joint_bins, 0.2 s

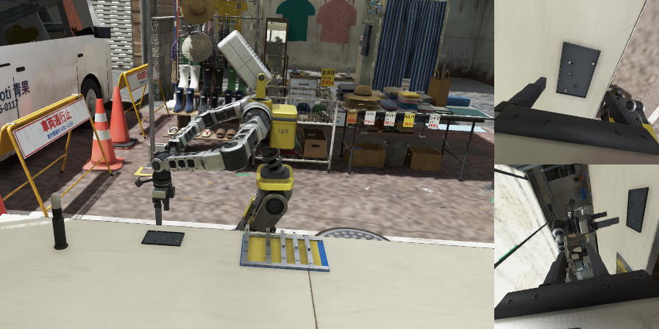R joints 67 14 -94 85 1 25 -25, 391 198 1001, -12 99 0, -1 0 -100, 40. L joints 56 80 -72 102 -99 76 22, 376 427 865, 0 0 -100, 0 -100 0, 110. Torso joints 425. Base. Camera 17 1840 1608, 3 -94 -34, -100 -5 5

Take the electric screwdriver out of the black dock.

128 128 128 128 128 128 128 92 131 128 130 124 130 132 116 189 128 128 128 128
